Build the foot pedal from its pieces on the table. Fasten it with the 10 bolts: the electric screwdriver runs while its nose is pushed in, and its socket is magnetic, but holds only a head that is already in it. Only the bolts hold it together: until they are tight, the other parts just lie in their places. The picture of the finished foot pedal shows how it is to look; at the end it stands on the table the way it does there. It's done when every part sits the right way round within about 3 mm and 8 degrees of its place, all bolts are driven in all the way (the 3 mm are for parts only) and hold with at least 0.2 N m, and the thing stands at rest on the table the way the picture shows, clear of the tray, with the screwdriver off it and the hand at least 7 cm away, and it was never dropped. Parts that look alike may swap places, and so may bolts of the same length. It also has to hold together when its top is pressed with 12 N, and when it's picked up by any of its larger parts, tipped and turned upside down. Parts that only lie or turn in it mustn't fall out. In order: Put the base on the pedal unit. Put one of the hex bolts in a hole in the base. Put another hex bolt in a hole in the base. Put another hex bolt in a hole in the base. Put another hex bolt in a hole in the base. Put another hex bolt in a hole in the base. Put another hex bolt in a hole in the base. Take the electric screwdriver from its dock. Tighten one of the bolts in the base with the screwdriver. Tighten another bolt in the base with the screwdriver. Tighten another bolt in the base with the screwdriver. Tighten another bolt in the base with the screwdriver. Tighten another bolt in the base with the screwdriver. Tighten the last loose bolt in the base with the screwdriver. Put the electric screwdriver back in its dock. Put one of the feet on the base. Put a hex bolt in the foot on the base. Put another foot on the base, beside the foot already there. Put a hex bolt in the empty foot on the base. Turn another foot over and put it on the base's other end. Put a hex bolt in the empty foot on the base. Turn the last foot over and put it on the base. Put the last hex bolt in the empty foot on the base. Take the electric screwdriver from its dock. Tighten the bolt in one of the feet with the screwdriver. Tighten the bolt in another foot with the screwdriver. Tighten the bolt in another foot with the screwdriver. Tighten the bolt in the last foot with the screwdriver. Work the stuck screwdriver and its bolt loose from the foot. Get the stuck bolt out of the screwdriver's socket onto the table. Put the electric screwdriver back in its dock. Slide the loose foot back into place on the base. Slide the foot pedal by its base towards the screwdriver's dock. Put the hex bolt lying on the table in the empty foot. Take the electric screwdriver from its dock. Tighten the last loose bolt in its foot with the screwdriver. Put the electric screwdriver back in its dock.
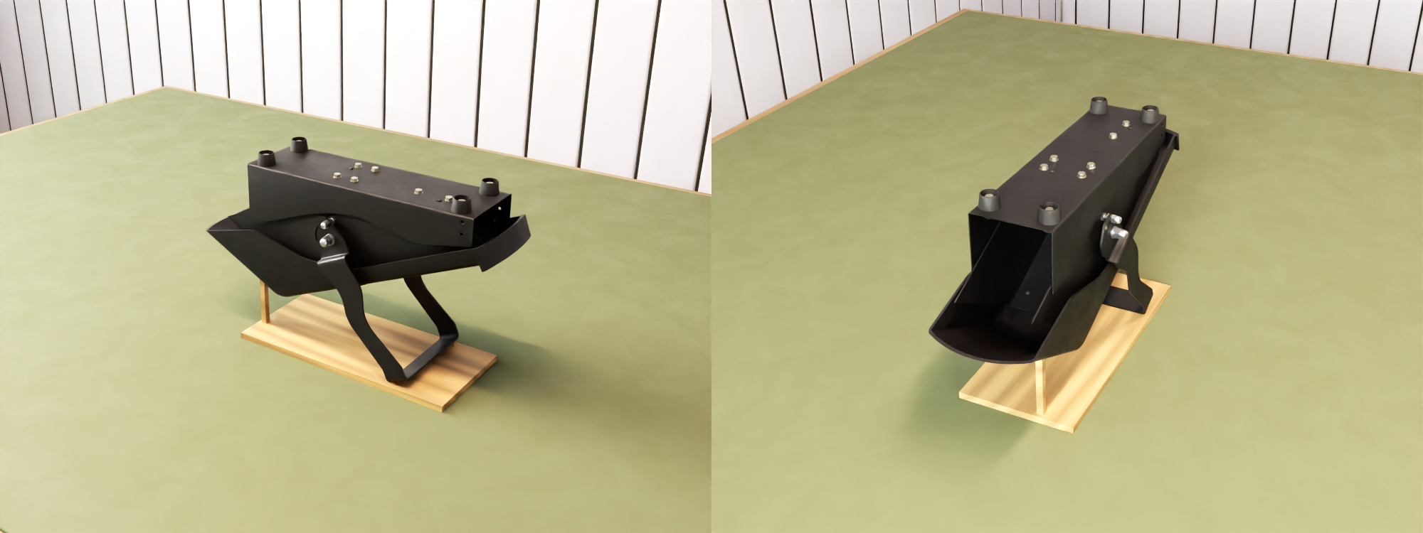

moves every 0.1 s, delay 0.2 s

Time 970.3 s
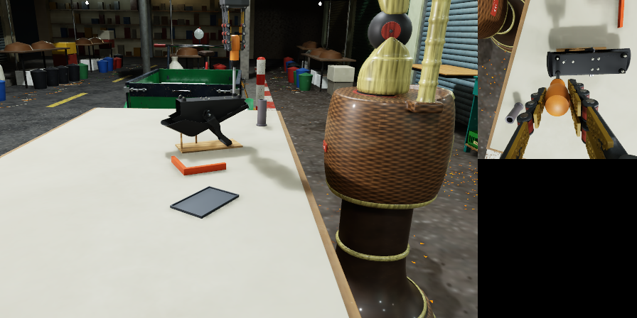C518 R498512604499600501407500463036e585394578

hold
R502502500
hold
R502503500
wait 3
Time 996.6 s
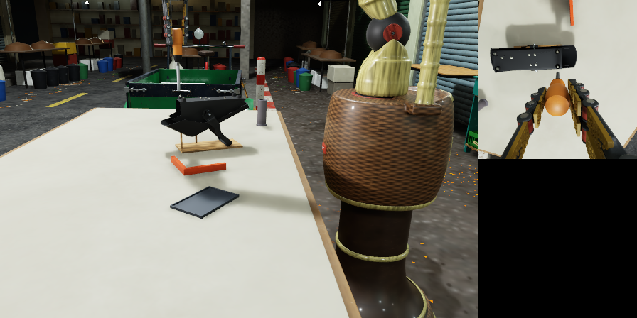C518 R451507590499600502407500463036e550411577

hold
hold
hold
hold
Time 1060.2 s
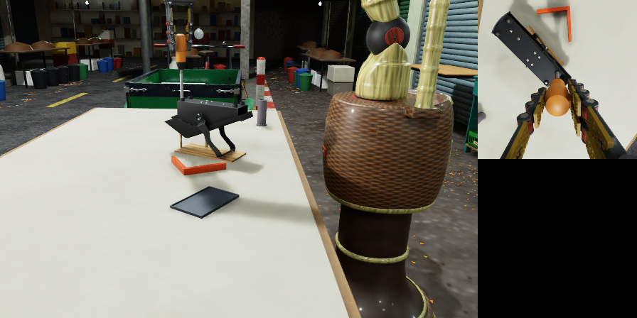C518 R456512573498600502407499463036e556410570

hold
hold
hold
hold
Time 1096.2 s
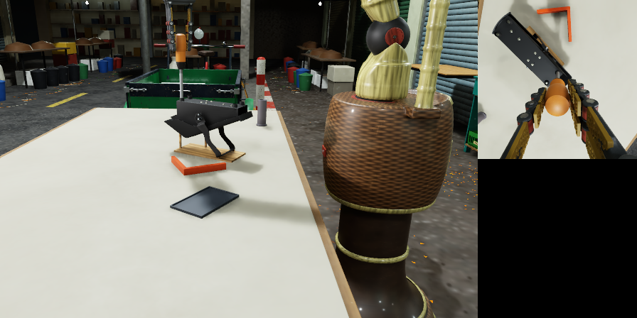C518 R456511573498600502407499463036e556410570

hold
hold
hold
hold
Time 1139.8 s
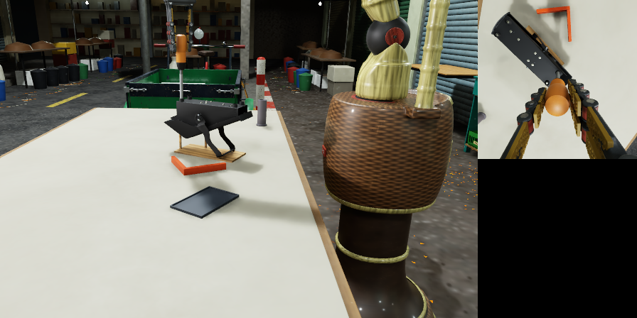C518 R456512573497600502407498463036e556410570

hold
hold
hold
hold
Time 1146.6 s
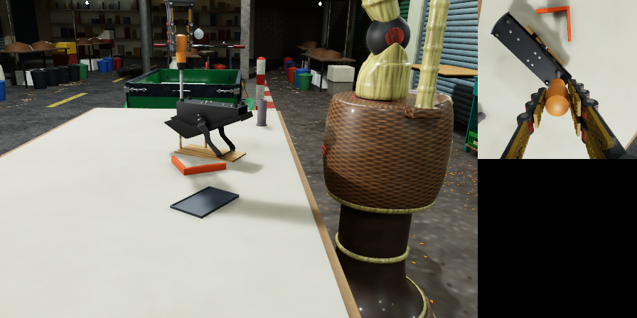C518 R456512572497600503407498463036e557410570

hold
hold
hold
hold
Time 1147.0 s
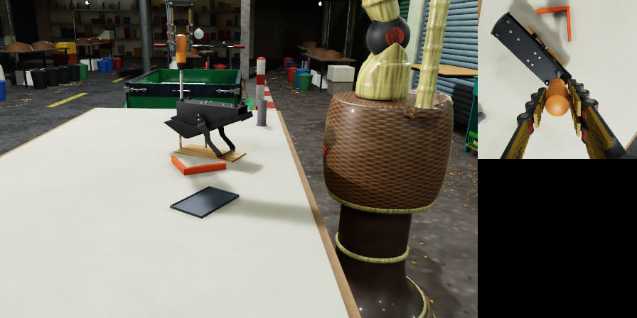C518 R456512572497600503407498463036e557410570

hold
hold
hold
hold
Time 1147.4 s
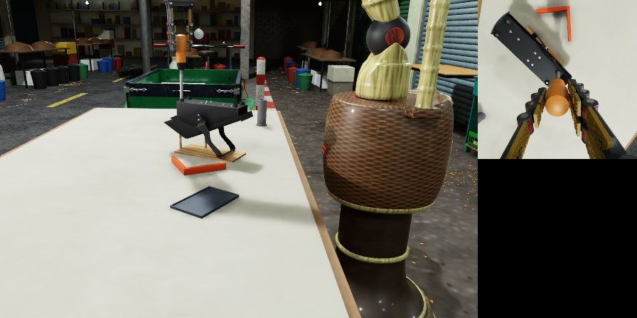C518 R456512572497600503407498463036e557410570

hold
hold
hold
hold
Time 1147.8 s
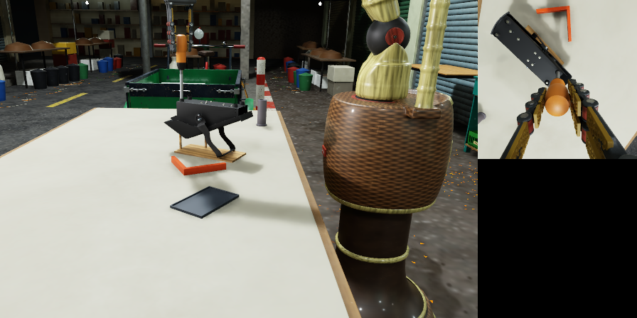C518 R456512572497600503407498463036e557410570

hold
hold
hold
hold
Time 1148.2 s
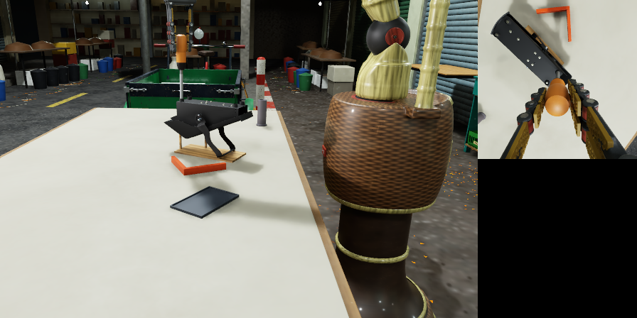C518 R456512572497600503407498463036e557410570

hold
hold
hold
hold
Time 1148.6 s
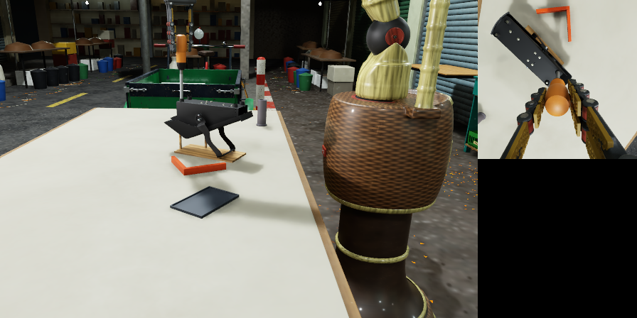C518 R456512572497600503407498463036e557410570

hold
hold
hold
hold
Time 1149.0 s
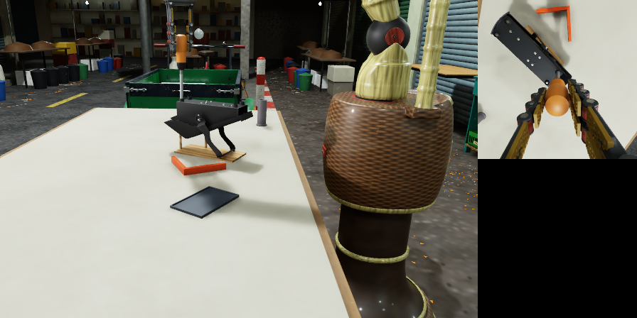C518 R456512572497600503407498463036e557410570

hold
hold
hold
hold
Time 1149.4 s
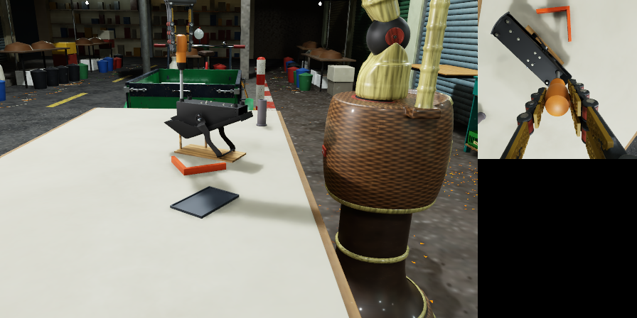C518 R456512572497600503407498463036e557410570

hold
hold
hold
hold
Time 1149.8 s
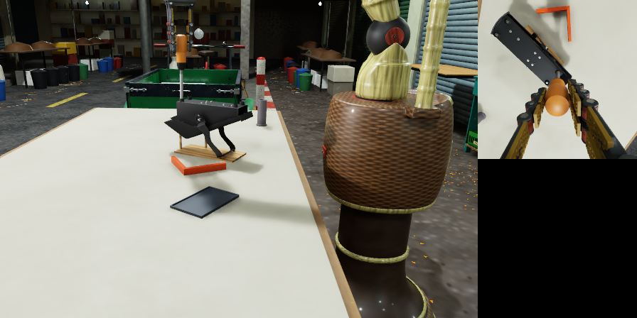C518 R456512572497600503407498463036e557410570

hold
hold
hold
hold
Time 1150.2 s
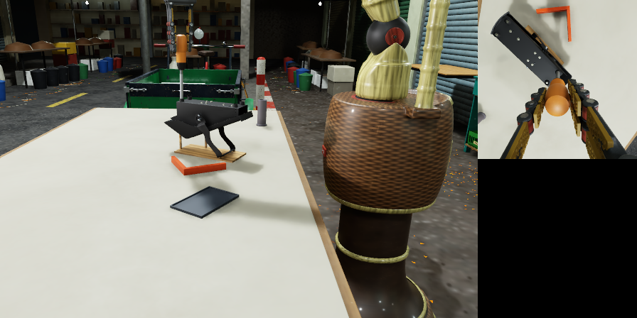C518 R456512572497600503407498463036e557410570

hold
hold
hold
hold
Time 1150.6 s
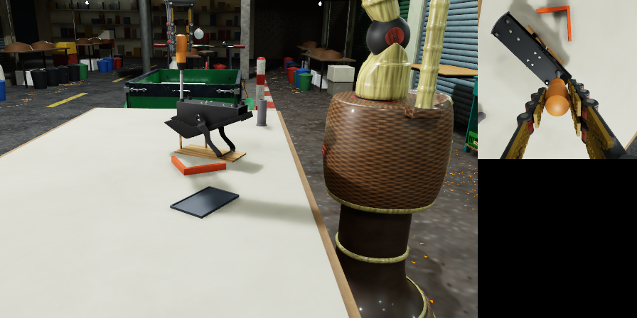C518 R456512572497600503407498463036e557410570

hold
hold
hold
hold
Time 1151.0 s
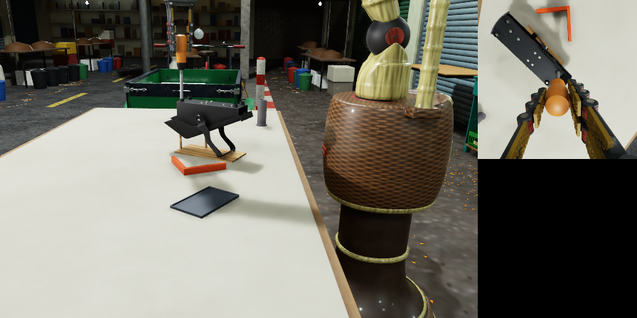C518 R456512572497600503407498463036e557410570

hold
hold
hold
hold
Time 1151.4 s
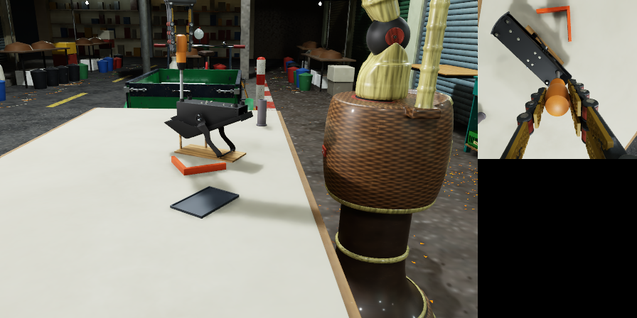C518 R456512572497600503407498463036e557410570

hold
hold
hold
hold
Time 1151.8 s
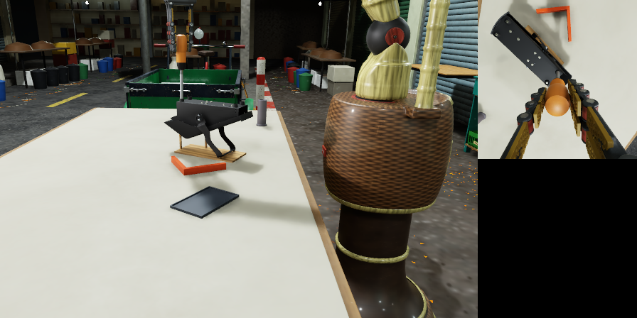C518 R456512572497600503407498463036e557410570

hold
hold
hold
hold
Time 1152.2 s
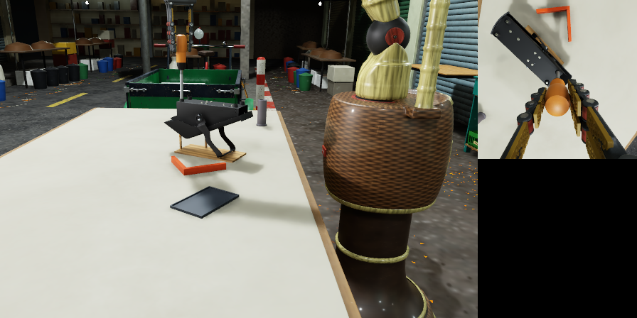C518 R456512572497600503407498463036e557410570

hold
hold
R504501501501500501500
hold
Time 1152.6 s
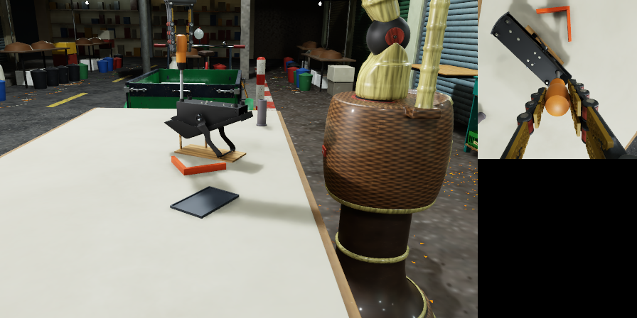C518 R456512572497600503407498463036e557410570

hold
hold
hold
hold
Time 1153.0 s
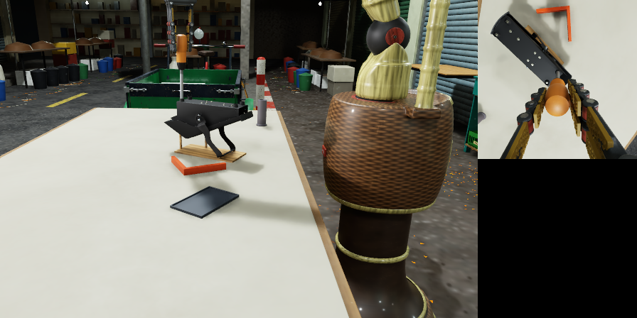C518 R456512572497600503407498463036e557410570

hold
hold
hold
hold
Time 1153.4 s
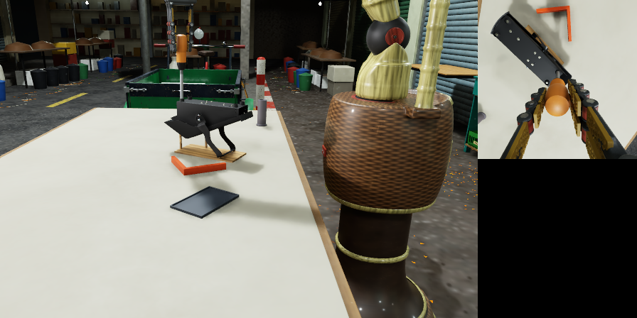C518 R456512572497600503407498463036e557410570

hold
hold
hold
hold
